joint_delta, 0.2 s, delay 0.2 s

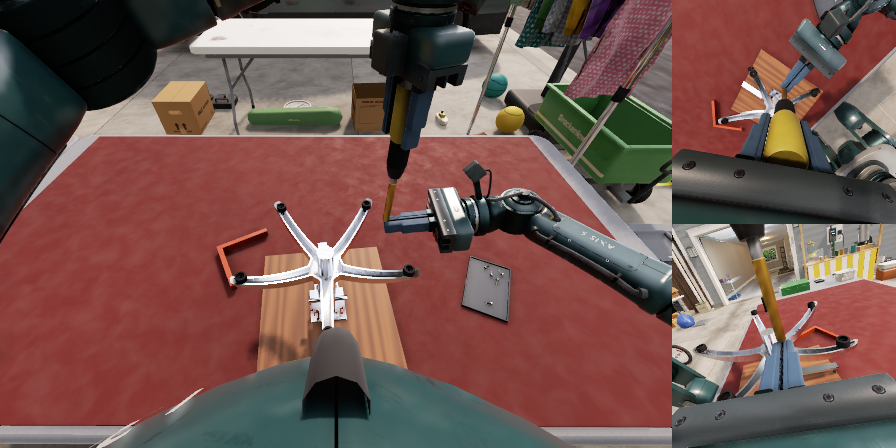R joints 41 50 -56 92 -37 55 -90, 456 -96 228, 0 99 -15, 100 0 0, 2. L joints 108 -5 -84 63 -75 103 6, 455 -83 407, -1 1 -100, -90 -43 0, 34. Torso joints 434. Base. Head 0 47. Camera 109 0 601, 68 0 -73, 0 -100 0

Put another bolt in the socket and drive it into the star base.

R499499500498499500498498 L501501500502499499502466 B500500500 E500500
